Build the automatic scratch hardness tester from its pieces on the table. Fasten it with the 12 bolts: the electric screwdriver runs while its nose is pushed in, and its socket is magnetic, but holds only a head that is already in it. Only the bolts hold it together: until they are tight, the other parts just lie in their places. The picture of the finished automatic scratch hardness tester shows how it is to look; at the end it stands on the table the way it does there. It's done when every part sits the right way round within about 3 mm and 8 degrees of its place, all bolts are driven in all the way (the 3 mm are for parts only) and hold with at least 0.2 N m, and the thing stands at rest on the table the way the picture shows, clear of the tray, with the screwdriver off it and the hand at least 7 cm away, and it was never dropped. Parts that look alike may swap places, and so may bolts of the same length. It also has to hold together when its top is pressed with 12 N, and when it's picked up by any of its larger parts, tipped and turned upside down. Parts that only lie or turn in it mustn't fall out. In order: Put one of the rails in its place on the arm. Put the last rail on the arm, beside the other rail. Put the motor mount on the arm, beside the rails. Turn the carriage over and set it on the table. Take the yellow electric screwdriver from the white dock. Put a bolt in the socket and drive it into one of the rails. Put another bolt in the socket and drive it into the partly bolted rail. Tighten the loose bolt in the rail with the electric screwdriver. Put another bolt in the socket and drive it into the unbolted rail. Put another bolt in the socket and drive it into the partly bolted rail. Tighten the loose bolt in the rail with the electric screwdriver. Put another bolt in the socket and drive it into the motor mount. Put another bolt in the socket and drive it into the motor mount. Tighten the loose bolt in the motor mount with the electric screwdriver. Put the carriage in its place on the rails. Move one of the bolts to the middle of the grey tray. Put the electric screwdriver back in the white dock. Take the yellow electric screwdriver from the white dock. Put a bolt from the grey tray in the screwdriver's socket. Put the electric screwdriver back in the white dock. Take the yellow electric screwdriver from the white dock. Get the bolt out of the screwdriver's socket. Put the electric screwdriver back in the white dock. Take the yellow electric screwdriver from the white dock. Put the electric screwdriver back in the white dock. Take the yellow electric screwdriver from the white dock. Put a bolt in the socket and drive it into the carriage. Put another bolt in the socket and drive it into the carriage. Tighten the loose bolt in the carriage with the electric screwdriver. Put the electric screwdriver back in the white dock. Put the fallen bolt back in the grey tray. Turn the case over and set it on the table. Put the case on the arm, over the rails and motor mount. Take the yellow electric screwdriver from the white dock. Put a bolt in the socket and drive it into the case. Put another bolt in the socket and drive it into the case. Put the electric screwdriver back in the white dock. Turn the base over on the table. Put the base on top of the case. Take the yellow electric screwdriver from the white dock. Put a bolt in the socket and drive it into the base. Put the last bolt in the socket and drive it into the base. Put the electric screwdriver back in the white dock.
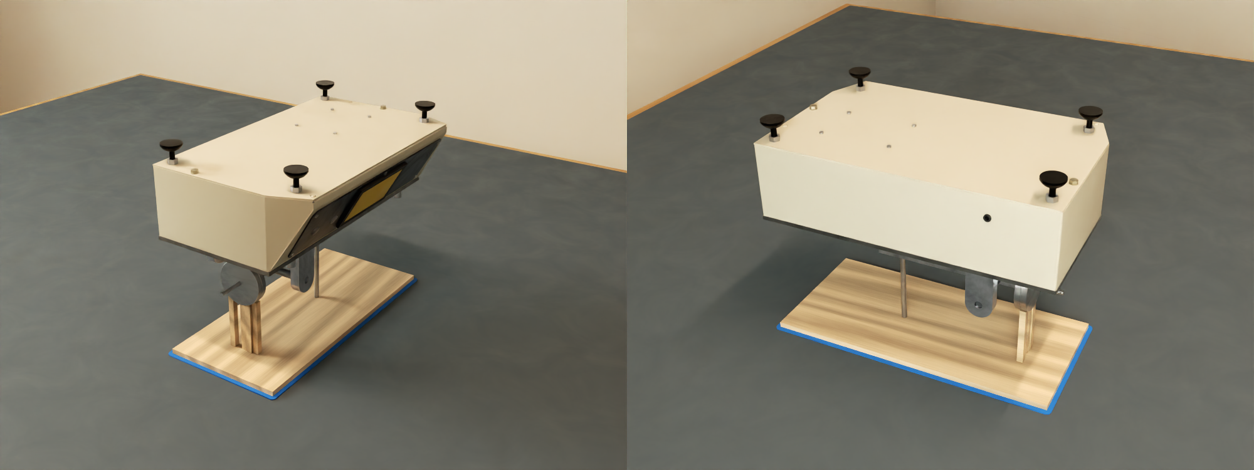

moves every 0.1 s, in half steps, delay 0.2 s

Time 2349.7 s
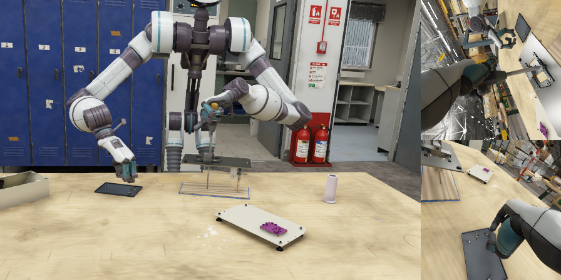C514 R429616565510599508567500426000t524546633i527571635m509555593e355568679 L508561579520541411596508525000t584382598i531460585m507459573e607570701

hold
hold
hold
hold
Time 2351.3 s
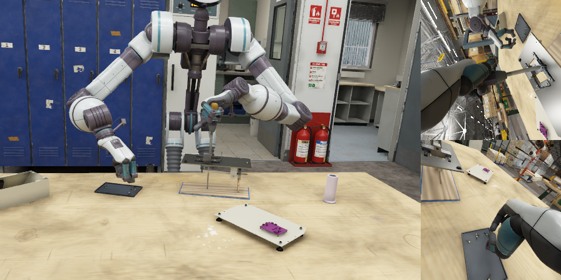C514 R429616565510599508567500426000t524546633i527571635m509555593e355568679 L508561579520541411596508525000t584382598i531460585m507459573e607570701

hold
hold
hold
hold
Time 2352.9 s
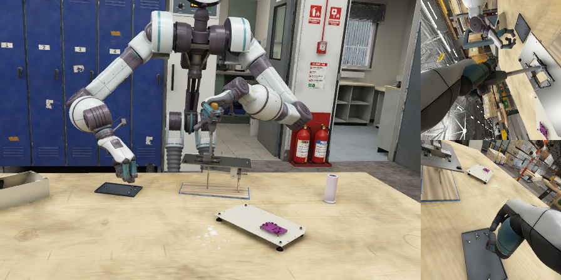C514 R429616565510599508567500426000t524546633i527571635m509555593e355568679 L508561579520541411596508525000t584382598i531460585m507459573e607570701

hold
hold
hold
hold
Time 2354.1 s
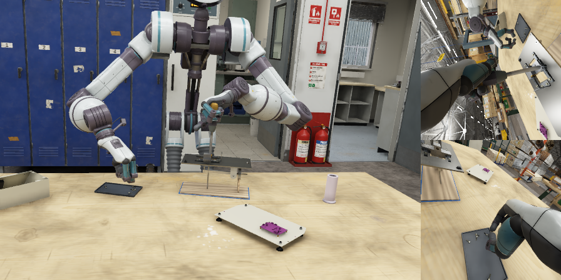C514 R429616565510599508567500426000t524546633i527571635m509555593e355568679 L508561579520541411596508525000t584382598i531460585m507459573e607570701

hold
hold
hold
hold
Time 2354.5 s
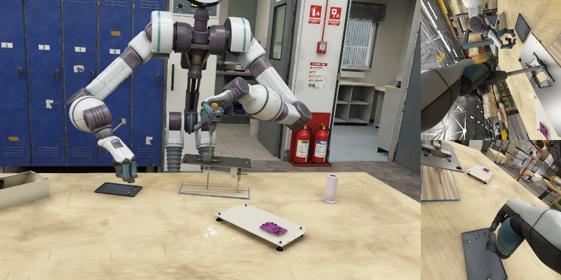C514 R429616565510599508567500426000t524546633i527571635m509555593e355568679 L508561579520541411596508525000t584382598i531460585m507459573e607570701

hold
hold
hold
hold
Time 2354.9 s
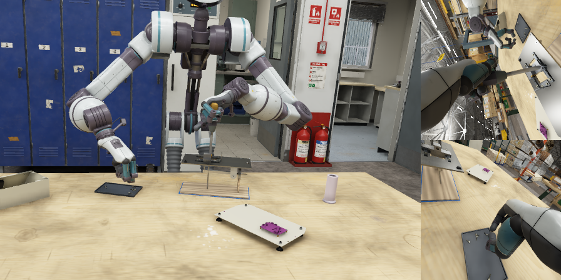C514 R429616565510599508567500426000t524546633i527571635m509555593e355568679 L508561579520541411596508525000t584382598i531460585m507459573e607570701

hold
hold
hold
hold
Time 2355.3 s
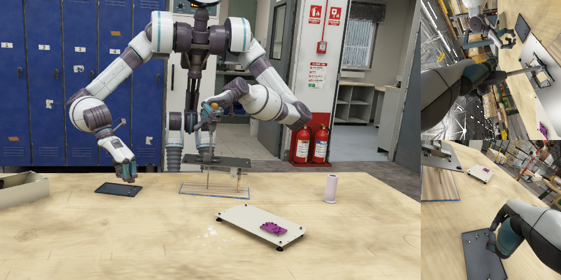C514 R429616565510599508567500426000t524546633i527571635m509555593e355568679 L508561579520541411596508525000t584382598i531460585m507459573e607570701

hold
hold
hold
hold
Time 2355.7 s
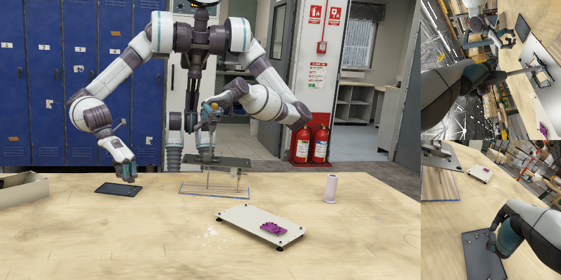C514 R429616565510599508567500426000t524546633i527571635m509555593e355568679 L508561579520541411596508525000t584382598i531460585m507459573e607570701

hold
hold
hold
hold
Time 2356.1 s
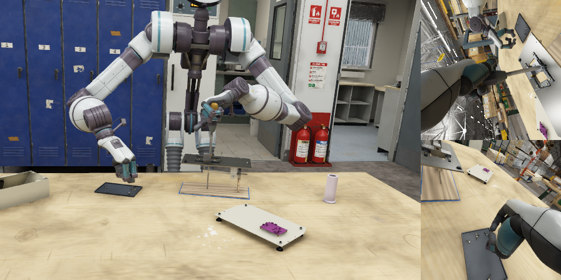C514 R429616565510599508567500426000t524546633i527571635m509555593e355568679 L508561579520541411596508525000t584382598i531460585m507459573e607570701

hold
hold
hold
hold
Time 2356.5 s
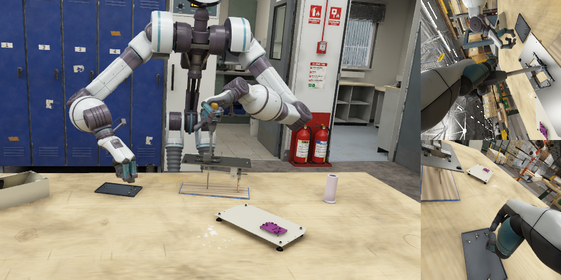C514 R429616565510599508567500426000t524546633i527571635m509555593e355568679 L508561579520541411596508525000t584382598i531460585m507459573e607570701

hold
hold
hold
hold
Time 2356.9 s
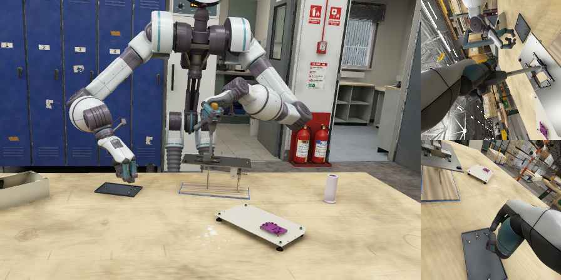C514 R429616565510599508567500426000t524546633i527571635m509555593e355568679 L508561579520541411596508525000t584382598i531460585m507459573e607570701

hold
hold
hold
hold
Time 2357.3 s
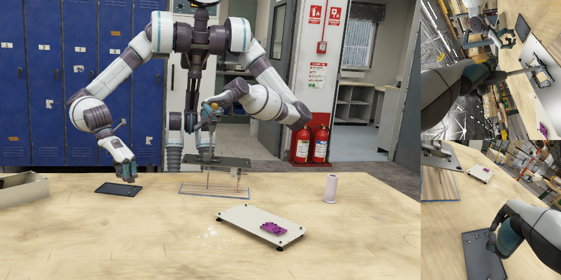C514 R429616565510599508567500426000t524546633i527571635m509555593e355568679 L508561579520541411596508525000t584382598i531460585m507459573e607570701

hold
hold
hold
hold
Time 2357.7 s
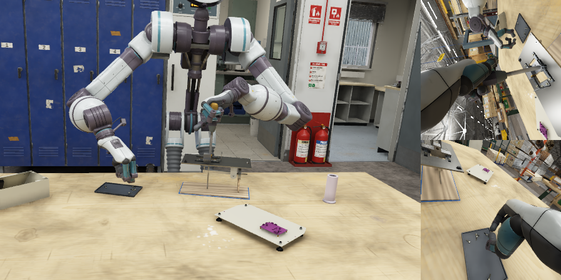C514 R429616565510599508567500426000t524546633i527571635m509555593e355568679 L508561579520541411596508525000t584382598i531460585m507459573e607570701

hold
hold
hold
hold
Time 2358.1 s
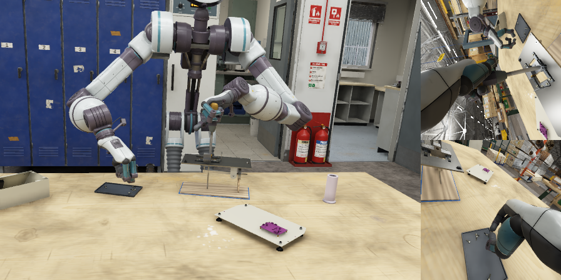C514 R429616565510599508567500426000t524546633i527571635m509555593e355568679 L508561579520541411596508525000t584382598i531460585m507459573e607570701

hold
hold
hold
hold
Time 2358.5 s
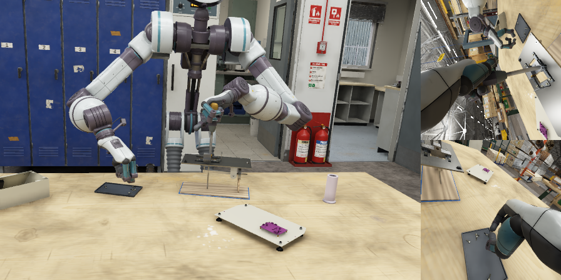C514 R429616565510599508567500426000t524546633i527571635m509555593e355568679 L508561579520541411596508525000t584382598i531460585m507459573e607570701

hold
hold
hold
hold
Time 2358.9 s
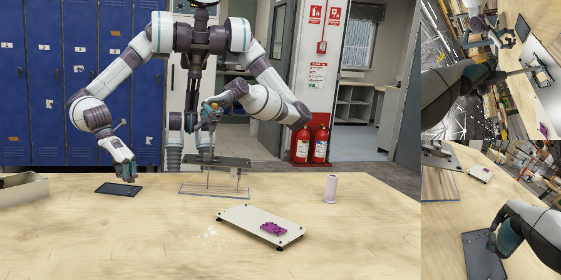C514 R429616565510599508567500426000t524546633i527571635m509555593e355568679 L508561579520541411596508525000t584382598i531460585m507459573e607570701

hold
hold
hold
hold
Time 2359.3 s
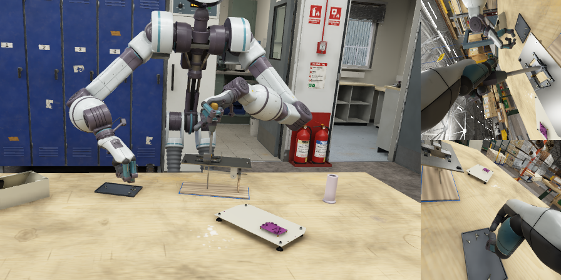C514 R429616565510599508567500426000t524546633i527571635m509555593e355568679 L508561579520541411596508525000t585382598i531460585m507459573e607570701

hold
hold
hold
hold
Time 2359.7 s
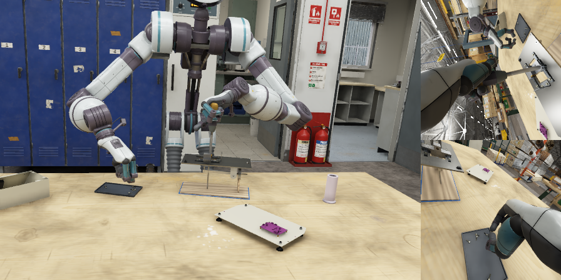C514 R429616565510599508567500426000t524546633i527571635m509555593e355568679 L508561579520541411596508525000t585382598i531460585m507459573e607570701

hold
hold
hold
hold
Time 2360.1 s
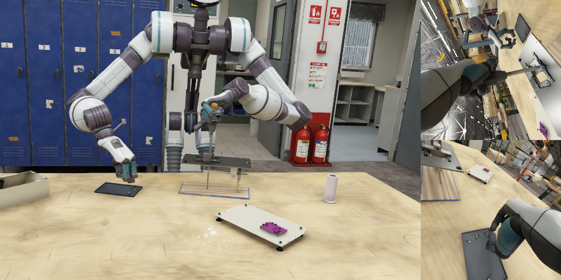C514 R429616565510599508567500426000t524546633i527571635m509555593e355568679 L508561579520541411596508525000t585382598i531460585m507459573e607570701

hold
hold
hold
hold
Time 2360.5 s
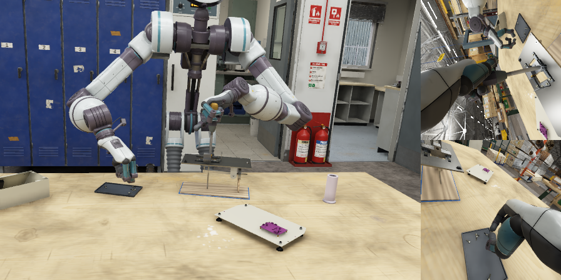C514 R429616565510599508567500426000t524546633i527571635m509555593e355568679 L508561579520541411596508525000t585382598i531460585m507459573e607570701

hold
hold
hold
hold
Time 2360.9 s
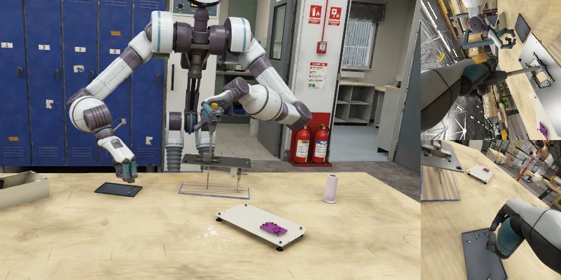C514 R429616565510599508567500426000t524546633i527571635m509555593e355568679 L508561579520541411596508525000t585382598i531460585m507459573e607570701

hold
hold
hold
hold
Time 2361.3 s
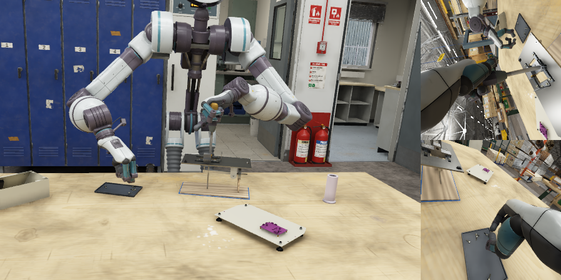C514 R429616565510599508567500426000t524546633i527571635m509555593e355568679 L508561579520541411596508525000t585382598i531460585m507459573e607570701

hold
hold
hold
hold
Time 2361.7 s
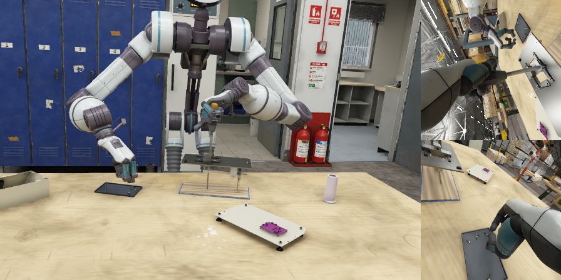C514 R429616565510599508567500426000t524546633i527571635m509555593e355568679 L508561579520541411596508525000t585382598i531460585m507459573e607570701

hold
hold
hold
hold
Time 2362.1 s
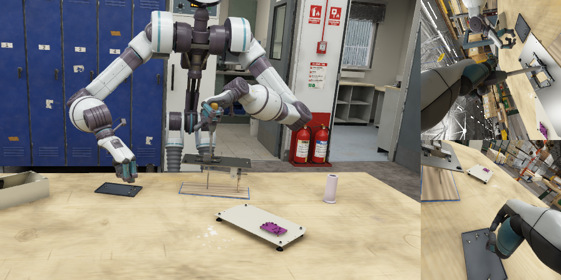C514 R429616565510599508567500426000t524546633i527571635m509555593e355568679 L508561579520541411596508525000t585382598i531460585m507459573e607570701

hold
hold
hold
hold
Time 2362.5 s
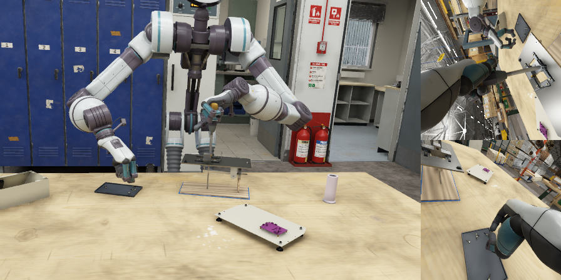C514 R429616565510599508567500426000t524546633i527571635m509555593e355568679 L508561579520541411596508525000t585382598i531460585m507459573e607570701

hold
hold
hold
hold
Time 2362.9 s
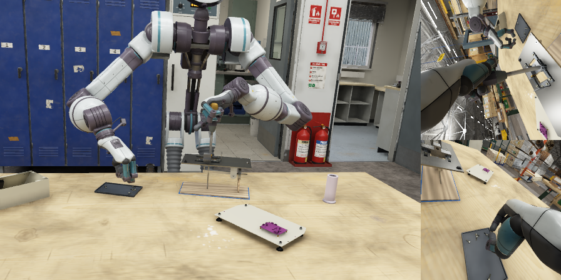C514 R429616565510599508567500426000t524546633i527571635m509555593e355568679 L508561579520541411596508525000t585382598i531460585m507459573e607570701

hold
hold
hold
hold
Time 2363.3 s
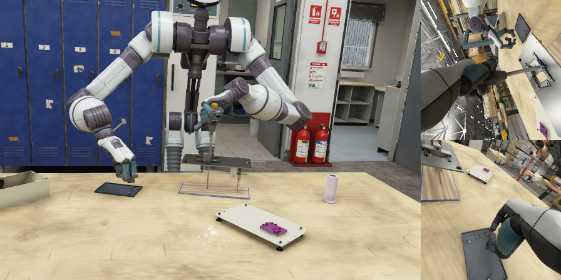C514 R429616565510599508567500426000t524546633i527571635m509555593e355568679 L508561579520541411596508525000t585382598i531460585m507459573e607570701

hold
hold
hold
hold
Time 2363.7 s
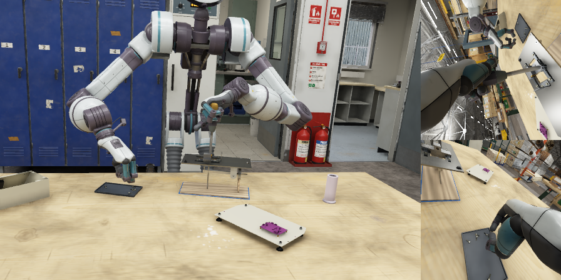C514 R429616565510599508567500426000t524546633i527571635m509555593e355568679 L508561579520541411596508525000t585382598i531460585m507459573e607570701

hold
hold
hold
hold
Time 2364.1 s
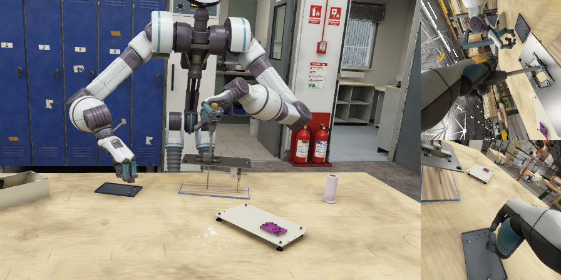C514 R429616565510599508567500426000t524546633i527571635m509555593e355568679 L508561579520541411596508525000t585382598i531460585m507459573e607570701

hold
hold
hold
hold
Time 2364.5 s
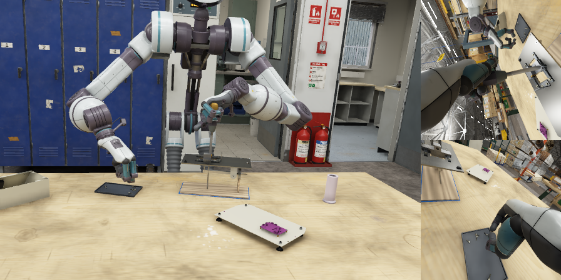C514 R429616565510599508567500426000t524546633i527571635m509555593e355568679 L508561579520541411596508525000t585382598i531460585m507459573e607570701

hold
hold
hold
hold
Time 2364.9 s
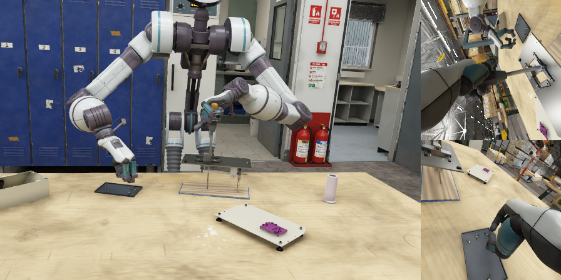C514 R429616565510599508567500426000t524546633i527571635m509555593e355568679 L508561579520541411596508525000t585382598i531460585m507458573e607570701

hold
hold
hold
hold
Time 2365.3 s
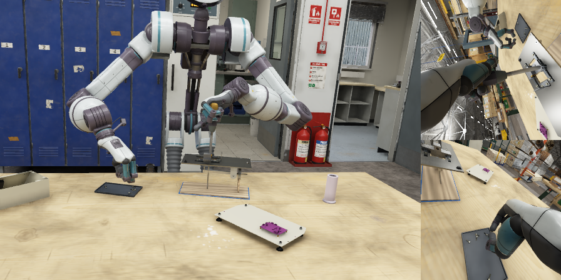C514 R429616565510599508567500426000t524546633i527571635m509555593e355568679 L508561579520541411596508525000t585382598i531460585m507458573e607570701

hold
hold
hold
hold
